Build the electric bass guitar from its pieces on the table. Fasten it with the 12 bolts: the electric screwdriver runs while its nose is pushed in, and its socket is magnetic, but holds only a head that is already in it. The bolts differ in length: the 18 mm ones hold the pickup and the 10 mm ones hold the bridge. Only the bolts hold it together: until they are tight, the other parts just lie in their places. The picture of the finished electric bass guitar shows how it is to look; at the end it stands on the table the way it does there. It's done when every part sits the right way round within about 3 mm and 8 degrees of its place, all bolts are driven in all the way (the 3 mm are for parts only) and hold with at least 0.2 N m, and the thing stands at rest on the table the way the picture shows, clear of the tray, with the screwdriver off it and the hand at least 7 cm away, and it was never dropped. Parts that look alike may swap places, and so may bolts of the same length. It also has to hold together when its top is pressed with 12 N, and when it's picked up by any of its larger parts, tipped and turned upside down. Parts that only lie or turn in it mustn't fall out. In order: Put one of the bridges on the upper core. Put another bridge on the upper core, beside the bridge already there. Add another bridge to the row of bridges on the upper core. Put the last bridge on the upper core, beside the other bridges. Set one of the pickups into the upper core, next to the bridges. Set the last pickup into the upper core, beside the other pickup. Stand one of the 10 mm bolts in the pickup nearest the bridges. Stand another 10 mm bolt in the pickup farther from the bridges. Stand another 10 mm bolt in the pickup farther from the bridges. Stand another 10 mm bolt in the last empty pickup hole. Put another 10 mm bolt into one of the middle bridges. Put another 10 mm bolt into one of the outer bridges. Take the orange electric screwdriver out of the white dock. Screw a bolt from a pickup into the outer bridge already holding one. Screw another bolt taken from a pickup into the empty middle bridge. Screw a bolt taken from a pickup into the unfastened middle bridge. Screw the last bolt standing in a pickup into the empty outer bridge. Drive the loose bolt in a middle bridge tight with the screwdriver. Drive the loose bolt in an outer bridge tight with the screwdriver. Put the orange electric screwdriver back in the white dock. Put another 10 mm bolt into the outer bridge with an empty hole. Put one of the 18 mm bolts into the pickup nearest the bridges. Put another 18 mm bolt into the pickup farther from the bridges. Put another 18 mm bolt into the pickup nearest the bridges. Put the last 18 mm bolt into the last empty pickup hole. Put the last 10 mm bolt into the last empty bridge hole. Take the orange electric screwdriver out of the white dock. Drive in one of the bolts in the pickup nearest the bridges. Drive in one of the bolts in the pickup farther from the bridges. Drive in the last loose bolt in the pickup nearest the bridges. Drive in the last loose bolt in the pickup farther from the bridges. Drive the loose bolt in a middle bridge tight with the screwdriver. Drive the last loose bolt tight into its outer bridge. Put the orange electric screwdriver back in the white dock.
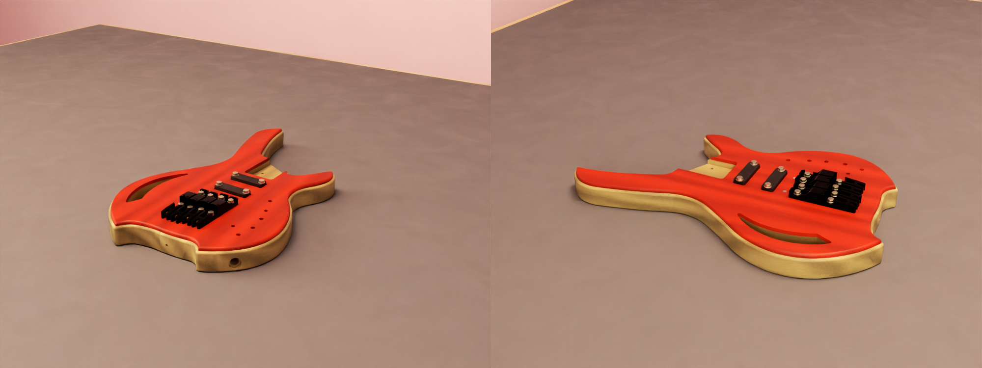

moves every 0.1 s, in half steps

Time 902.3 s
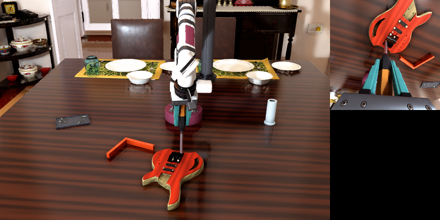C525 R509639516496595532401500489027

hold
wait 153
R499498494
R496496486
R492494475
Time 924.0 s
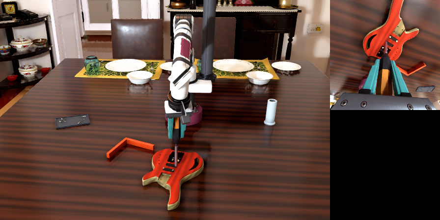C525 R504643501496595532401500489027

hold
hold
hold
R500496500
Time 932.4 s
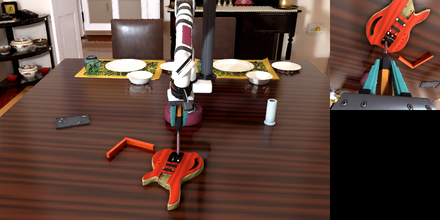C525 R506639517496595532401500489027

R502504502498500500500
hold
R500502500
R498502500
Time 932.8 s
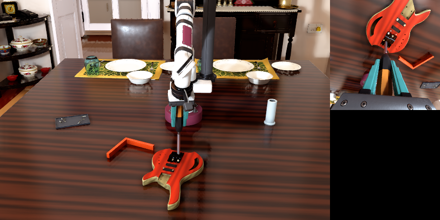C525 R507640517496595531401499489027

R500504500
R500508500
R500510500
hold
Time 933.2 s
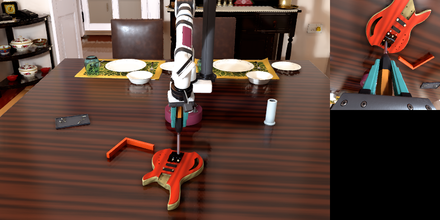C525 R507641517496595532401500489027

hold
hold
hold
hold
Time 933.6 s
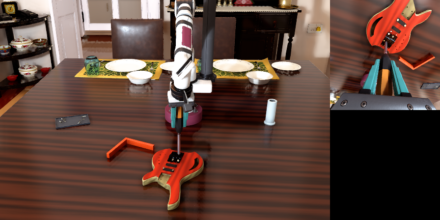C525 R507641517496595532401500489027

hold
hold
hold
hold
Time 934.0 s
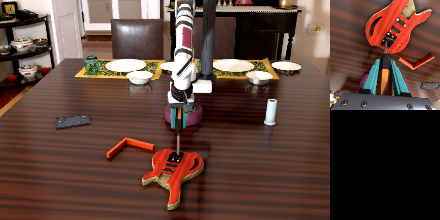C525 R507642517496595532401499489027

hold
hold
hold
hold
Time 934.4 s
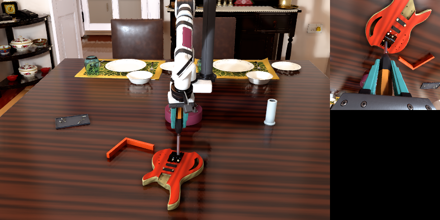C525 R507642517496595532401499489027

hold
hold
hold
hold
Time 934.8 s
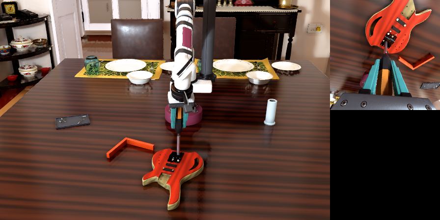C525 R507642517496595532401499489027

hold
hold
hold
hold
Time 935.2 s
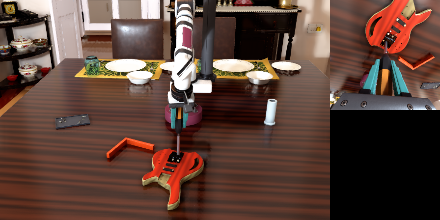C525 R507642517496595532401499489027

hold
hold
hold
hold
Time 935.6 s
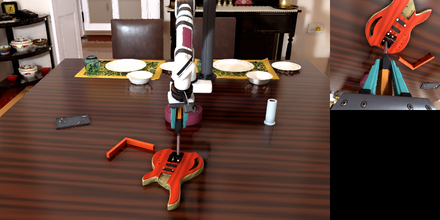C525 R507642517496595532401499489027

R498502500
R498506500
R498510500
R500512500
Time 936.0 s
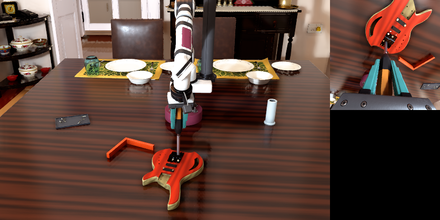C525 R506642517496595532401500489027

R500510500
hold
R500508500
hold
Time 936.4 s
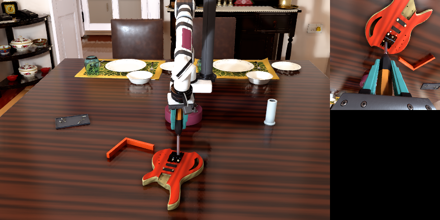C525 R507643517496595532401500489027

hold
hold
hold
hold
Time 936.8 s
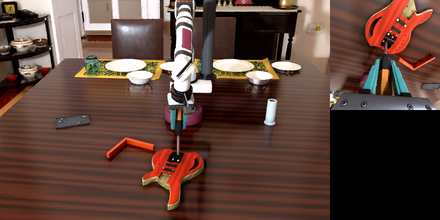C525 R507643517496595532401499489027

hold
hold
R498508500
hold
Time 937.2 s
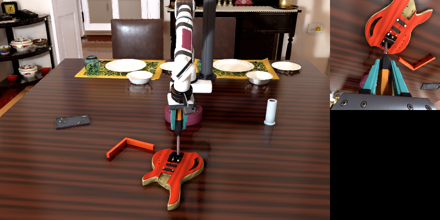C525 R506643517496595532401500489027

hold
hold
hold
hold
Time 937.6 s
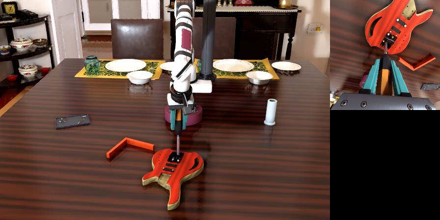C525 R506643517496595532401500489027

R500508500
hold
hold
hold
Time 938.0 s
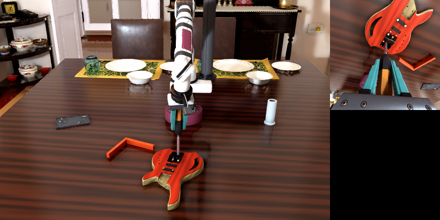C525 R506643517496595532401500489027

hold
hold
R500508500
hold
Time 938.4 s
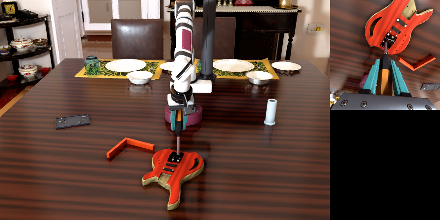C525 R506643517496595532401500489027

hold
hold
hold
hold
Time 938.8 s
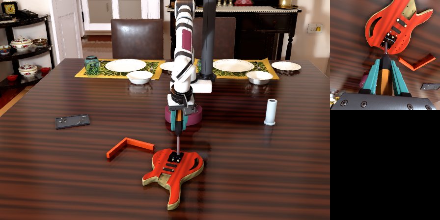C525 R506644517496595532401500489027

hold
hold
R498508500
hold
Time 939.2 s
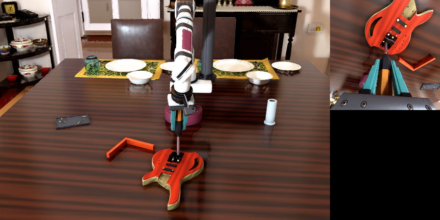C525 R506644517496595532401500489027

hold
R500508500
hold
hold
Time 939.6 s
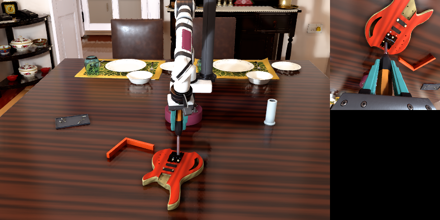C525 R506644517496595532401500489027

R500510500
hold
hold
hold
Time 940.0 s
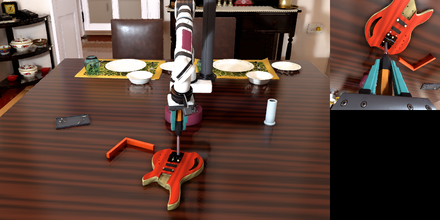C525 R507644517496595532401499489027

hold
hold
hold
hold
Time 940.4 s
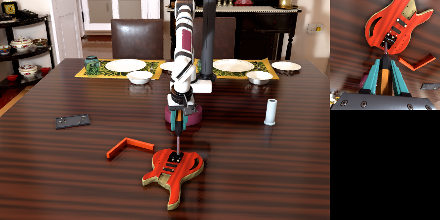C525 R507644517496595532401499489027

hold
hold
hold
hold
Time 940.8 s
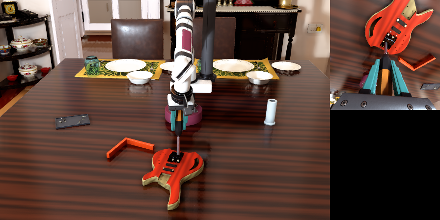C525 R507644517496595532401499489027

hold
hold
hold
hold
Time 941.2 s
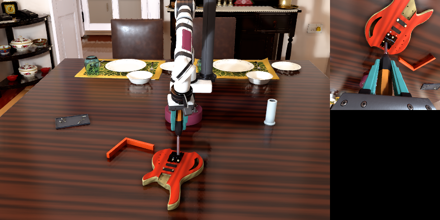C525 R507644517496595532401499489027

hold
hold
hold
hold
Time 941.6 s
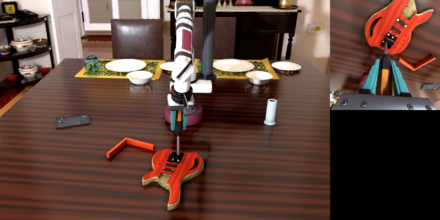C525 R507644517496595532401499489027

hold
hold
hold
hold
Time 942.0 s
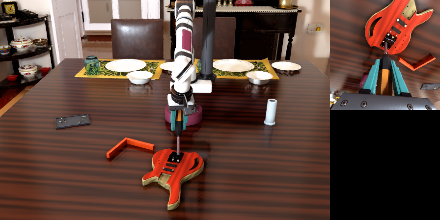C525 R507644517496595532401499489027

hold
hold
hold
hold
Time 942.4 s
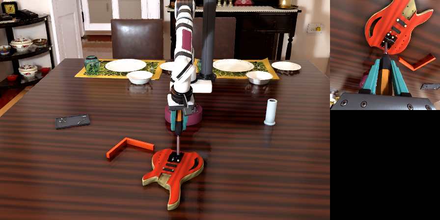C525 R507644517496595532401499489027

hold
hold
hold
hold
